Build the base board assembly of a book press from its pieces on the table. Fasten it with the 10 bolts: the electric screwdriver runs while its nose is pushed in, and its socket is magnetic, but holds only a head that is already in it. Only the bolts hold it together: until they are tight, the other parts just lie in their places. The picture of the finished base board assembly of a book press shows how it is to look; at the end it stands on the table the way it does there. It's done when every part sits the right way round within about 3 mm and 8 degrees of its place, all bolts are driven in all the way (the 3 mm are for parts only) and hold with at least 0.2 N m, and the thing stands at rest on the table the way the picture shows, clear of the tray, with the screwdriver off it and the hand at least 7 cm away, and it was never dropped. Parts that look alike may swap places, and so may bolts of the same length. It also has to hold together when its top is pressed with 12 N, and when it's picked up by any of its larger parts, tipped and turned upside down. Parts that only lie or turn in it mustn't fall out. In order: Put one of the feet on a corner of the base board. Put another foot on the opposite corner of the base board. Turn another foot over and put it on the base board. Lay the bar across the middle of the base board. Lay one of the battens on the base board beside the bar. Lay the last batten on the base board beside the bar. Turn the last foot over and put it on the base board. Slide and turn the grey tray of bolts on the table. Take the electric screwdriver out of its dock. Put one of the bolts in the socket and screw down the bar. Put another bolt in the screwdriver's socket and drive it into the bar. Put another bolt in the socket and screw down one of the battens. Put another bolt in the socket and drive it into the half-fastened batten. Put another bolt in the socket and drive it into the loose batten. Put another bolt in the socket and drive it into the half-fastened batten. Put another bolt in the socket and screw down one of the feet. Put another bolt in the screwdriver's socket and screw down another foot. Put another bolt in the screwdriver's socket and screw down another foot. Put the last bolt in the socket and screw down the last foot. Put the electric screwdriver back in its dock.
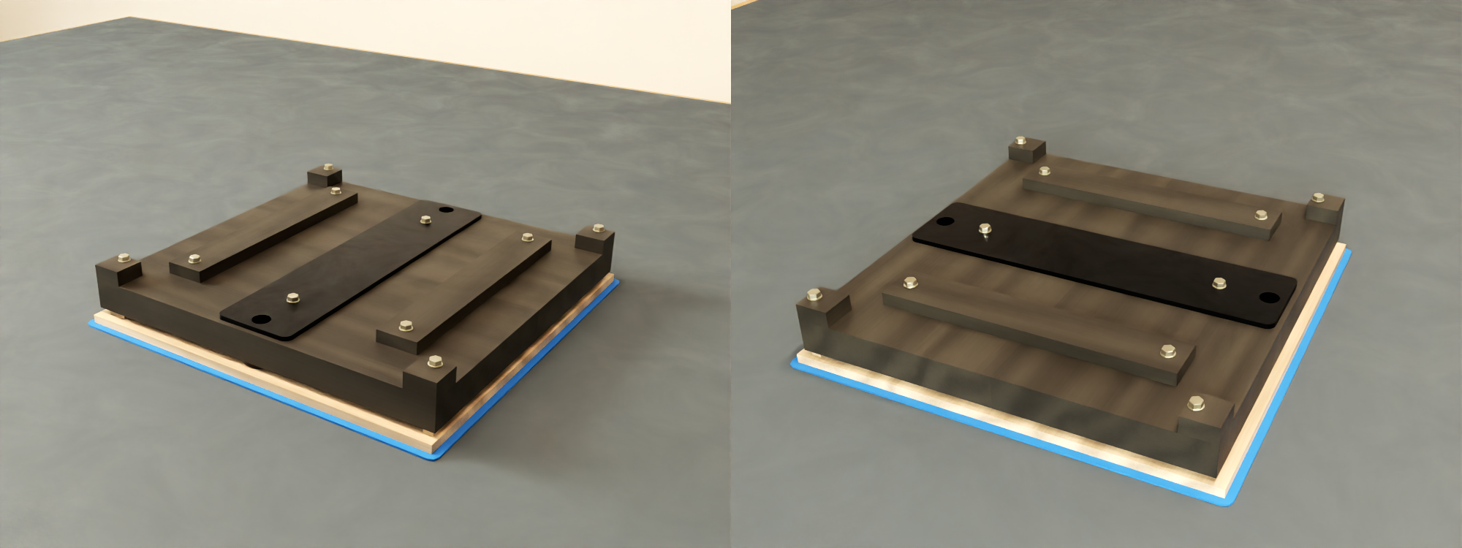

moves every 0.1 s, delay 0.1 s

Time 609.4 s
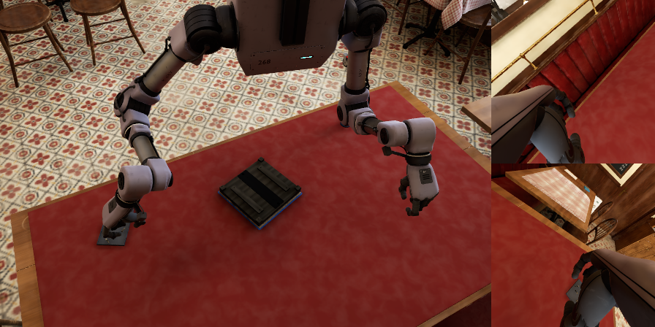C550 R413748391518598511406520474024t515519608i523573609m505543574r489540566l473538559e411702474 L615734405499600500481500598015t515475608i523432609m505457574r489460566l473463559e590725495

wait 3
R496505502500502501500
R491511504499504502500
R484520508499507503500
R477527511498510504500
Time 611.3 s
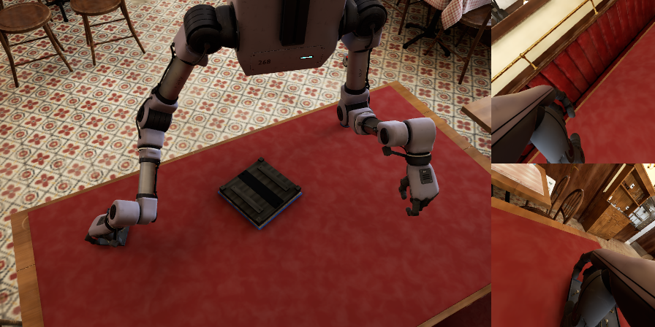C550 R382793404501600499402501519024t515519608i523573609m505543574r489540566l473538559e426714474 L615734405499600500481500598015t515475608i523432609m505457574r489460566l473463559e590725495

hold
hold
hold
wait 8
R500506500
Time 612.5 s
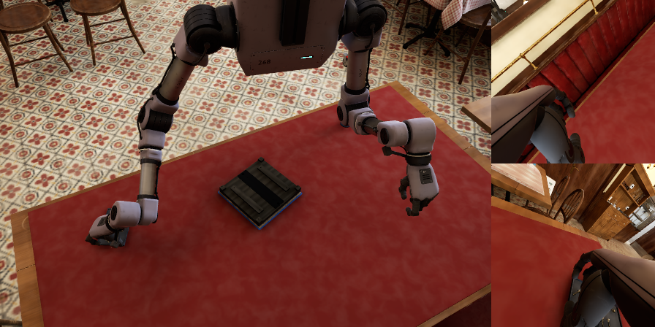C550 R383794404500600499402501519024t515519608i523573609m505543574r489540566l473538559e427714473 L615734405499600500481500598015t515475608i523432609m505457574r489460566l473463559e590725495

R500514500
R500517500
R500516500
R499512501
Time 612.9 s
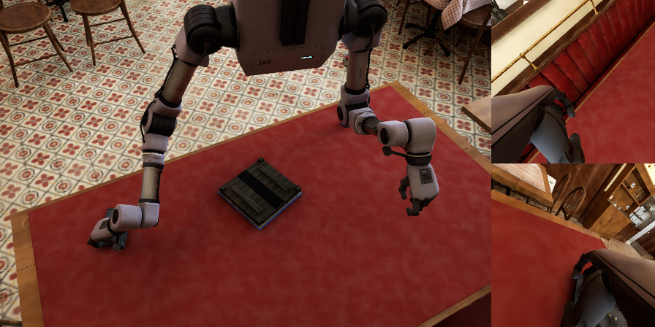C550 R383799404500600499402501519024t515519608i523573609m505543574r489540566l473538559e430715471 L615734405499600500481500598015t515475608i523432609m505457574r489460566l473463559e590725495

R499508504
R498504507
R497501510500501500500
R496500513500505500500
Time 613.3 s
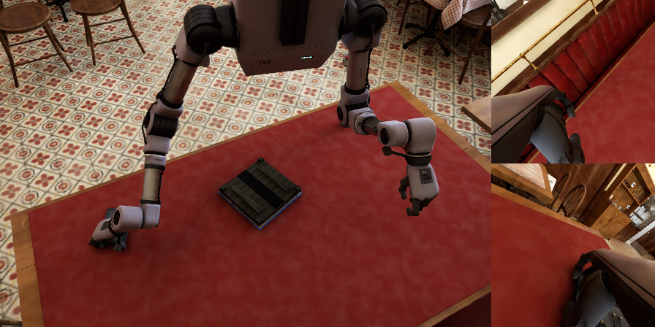C550 R382803406500600499402501519024t515519608i523573609m505543574r489540566l473538559e431716470 L615734405499600500481500598015t515475608i523432609m505457574r489460566l473463559e590725495

R494500517500509500500
R494501524501513500500i500501500
R494501530501515500500
R495502534501517500500i500502501
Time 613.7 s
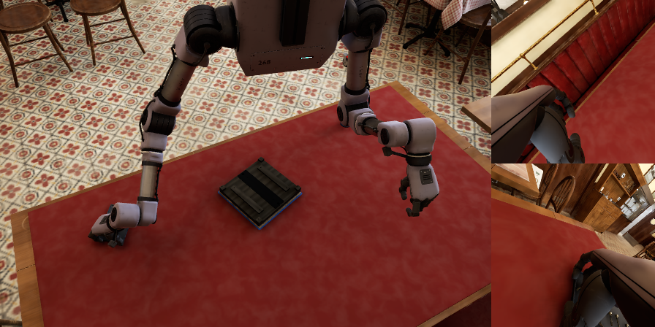C550 R380802411500600498405501532024t515519608i523573609m505543574r489540566l473538559e429715473 L615734404499600500481500598015t515475608i523432609m505457574r489460566l473463559e590725495

R496503538501519500500
R499503537501519500500
R502503533501517500500i500502501
R504504530502515499500
